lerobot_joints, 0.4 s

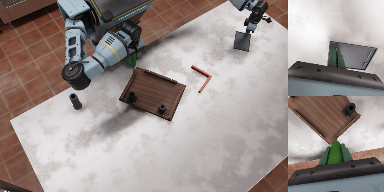R joints 121 34 -76 135 -81 100 -78, 335 -111 951, 1 0 -100, 0 -100 0, 33. L joints 89 70 -63 56 -97 82 17, 481 668 776, 0 0 -100, 55 -83 0, 2. Torso joints 359. Base. Camera 986 -524 1961, -39 29 -88, 59 81 1
{"right_j1.pos": 121.3, "right_j2.pos": 33.8, "right_j3.pos": -76.0, "right_j4.pos": 134.8, "right_j5.pos": -80.7, "right_j6.pos": 99.5, "right_j7.pos": -78.0, "right_grip.pos": 30, "left_j1.pos": 89.3, "left_j2.pos": 70.2, "left_j3.pos": -63.4, "left_j4.pos": 56.2, "left_j5.pos": -96.6, "left_j6.pos": 81.6, "left_j7.pos": 17.4, "left_grip.pos": 1, "t1.pos": 359.3, "forward.pos": 0.0, "left.pos": 0.0, "turn_left.pos": 0.0}

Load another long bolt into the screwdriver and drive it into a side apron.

{"right_j1.pos": 121.0, "right_j2.pos": 33.7, "right_j3.pos": -77.9, "right_j4.pos": 134.3, "right_j5.pos": -81.9, "right_j6.pos": 99.0, "right_j7.pos": -78.5, "right_grip.pos": 0, "left_j1.pos": 89.3, "left_j2.pos": 69.9, "left_j3.pos": -63.5, "left_j4.pos": 55.7, "left_j5.pos": -96.6, "left_j6.pos": 81.6, "left_j7.pos": 17.2, "left_grip.pos": 0, "t1.pos": 359.9, "forward.pos": 0.1, "left.pos": -0.1, "turn_left.pos": 0.0}
